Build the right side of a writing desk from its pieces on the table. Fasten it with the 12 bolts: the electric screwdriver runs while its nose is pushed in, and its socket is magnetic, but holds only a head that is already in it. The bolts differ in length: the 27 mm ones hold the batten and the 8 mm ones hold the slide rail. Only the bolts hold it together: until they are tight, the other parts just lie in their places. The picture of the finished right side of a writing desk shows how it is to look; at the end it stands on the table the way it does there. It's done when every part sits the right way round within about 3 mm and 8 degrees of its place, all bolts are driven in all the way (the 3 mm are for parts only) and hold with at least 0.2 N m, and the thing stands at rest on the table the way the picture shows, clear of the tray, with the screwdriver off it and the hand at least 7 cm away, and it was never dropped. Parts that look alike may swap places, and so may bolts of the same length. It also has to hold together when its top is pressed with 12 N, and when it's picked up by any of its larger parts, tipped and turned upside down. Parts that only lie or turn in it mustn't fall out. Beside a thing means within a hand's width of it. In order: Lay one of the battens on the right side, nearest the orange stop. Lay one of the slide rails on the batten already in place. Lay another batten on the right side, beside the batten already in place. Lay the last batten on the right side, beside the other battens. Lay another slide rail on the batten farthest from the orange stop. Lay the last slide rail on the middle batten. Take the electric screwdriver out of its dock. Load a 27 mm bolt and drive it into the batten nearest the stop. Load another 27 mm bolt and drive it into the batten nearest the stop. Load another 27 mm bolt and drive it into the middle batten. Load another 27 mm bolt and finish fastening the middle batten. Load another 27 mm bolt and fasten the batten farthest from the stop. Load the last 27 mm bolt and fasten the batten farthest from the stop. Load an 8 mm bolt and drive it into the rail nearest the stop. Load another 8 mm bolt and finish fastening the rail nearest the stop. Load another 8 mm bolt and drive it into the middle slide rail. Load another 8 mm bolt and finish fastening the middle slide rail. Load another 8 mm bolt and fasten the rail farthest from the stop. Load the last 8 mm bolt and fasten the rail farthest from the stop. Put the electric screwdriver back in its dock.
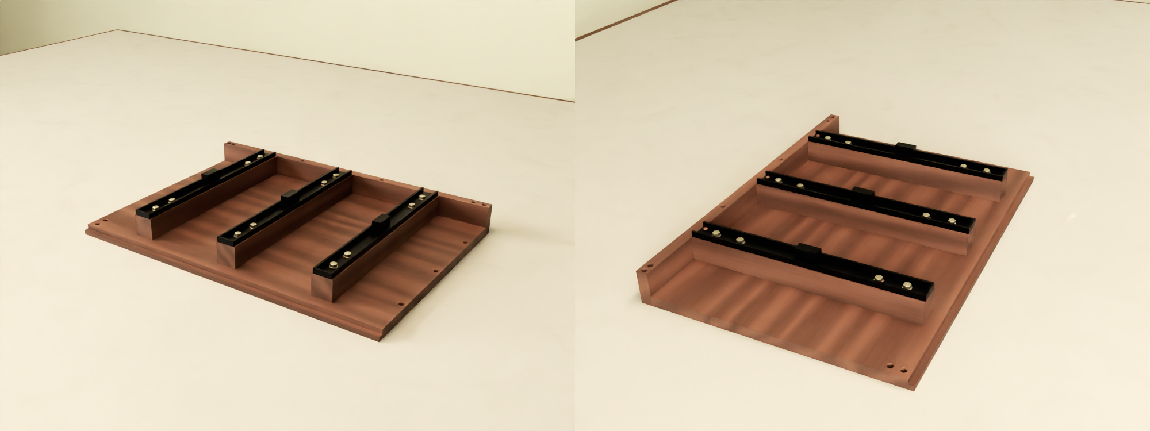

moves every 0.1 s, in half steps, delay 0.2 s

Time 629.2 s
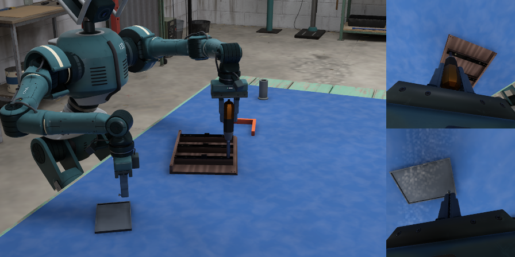C521 R451676577502600501482499598002e378623592 L529644639497600502400497497032e507601709

hold
hold
hold
hold
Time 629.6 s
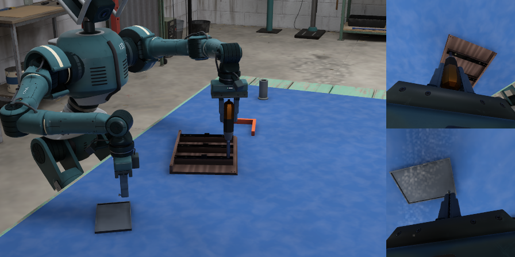C521 R451676577502600501482499598002e378623592 L529644639497600502400497497032e507601709

hold
hold
hold
hold
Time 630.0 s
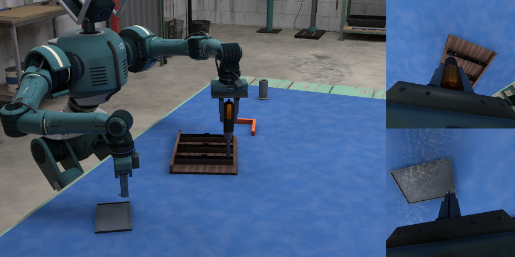C521 R451676577502600501482499598002e378623592 L529644639497600502400497497032e507601709

hold
hold
hold
hold
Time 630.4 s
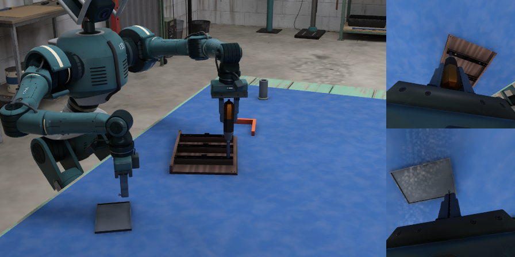C521 R451676577502600501482499598002e378623592 L529644639497600502400497497032e507601709

hold
R502500500500492498500 L500512498
R503500504501480496500 L500510498
R506498509503462491500 L496506499500500498500
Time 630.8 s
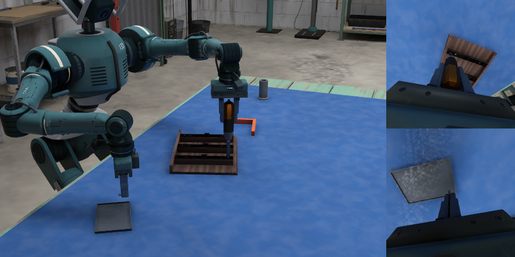C521 R451676577502600501481499598002e378623592 L529644639497600502400497497032e507601709

R511494514502444486500 L490502500499500492500
R512492520501428482500 L478504502497500482500
R510492523499418480500 L468506504498500474500
R512490522496416478500 L462510503496500468500
